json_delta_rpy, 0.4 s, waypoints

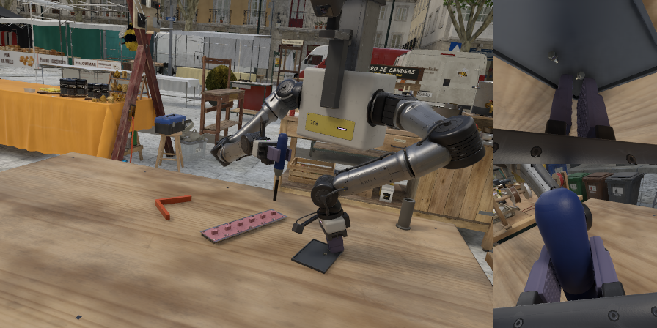R 411 46 236, 26 96 2, 96 -26 2, 31. L 404 270 20, -23 20 -95, -66 -75 0, 10. Base. Camera 1240 689 501, -69 -66 -28, -71 70 9

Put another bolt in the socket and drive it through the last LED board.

{"right": {"position": {"x": 0.0, "y": 0.0, "z": 0.8}, "rotation": {"roll": -0.1, "pitch": 0.1, "yaw": 0.0}, "grip": 0.00}, "left": {"position": {"x": 0.0, "y": 0.0, "z": -1.0}, "grip": 0.07}}
